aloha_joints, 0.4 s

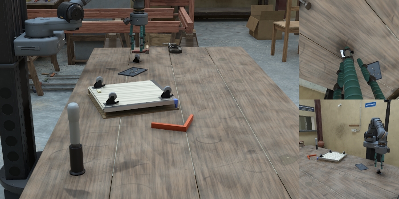R joints -9 -32 48 79 -17 62 -57, 548 315 85, -1 0 -100, 99 -17 -1, 57. Torso joints 710. Base. Camera 570 -2206 649, 1 94 -33, 100 -2 -1
[-0.162, -0.553, 0.836, 1.384, -0.290, 1.082, -0.986, 0.44, 0.710, 0.000, 0.000, 0.000]

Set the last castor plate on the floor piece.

[-0.162, -0.556, 0.859, 1.384, -0.280, 1.054, -0.976, 0.44, 0.710, 0.000, 0.000, 0.000]
